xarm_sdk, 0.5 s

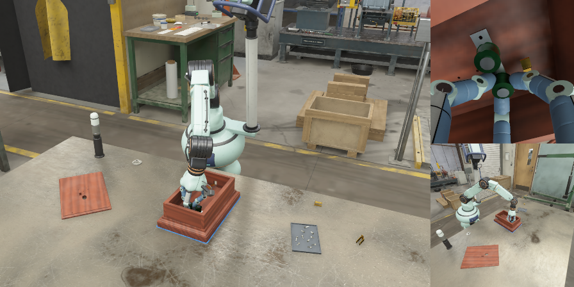R 539 190 64, 0 -18 -98, 59 -79 15, 16, tips 0 -16 146, 15 9 146, -13 7 145. Base. Camera 1579 724 907, -82 -34 -45, -39 92 2
arm.set_servo_cartesian([538.7, 189.9, 63.7, 171.5, 6.1, 35.9])
arm.set_gripper_position(96)
arm.move_thumb(0.0, -16.4, 146.3)
arm.move_index(14.9, 8.7, 146.2)
arm.move_middle(-12.6, 6.6, 145.1)
base.move(0.0, 0.0, 0.0)

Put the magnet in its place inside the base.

arm.set_servo_cartesian([538.9, 189.9, 59.3, 171.4, 6.2, 36.2])
arm.set_gripper_position(7)
arm.move_thumb(0.0, -1.7, 139.2)
arm.move_index(-3.6, -2.2, 135.2)
arm.move_middle(3.5, -2.0, 135.3)
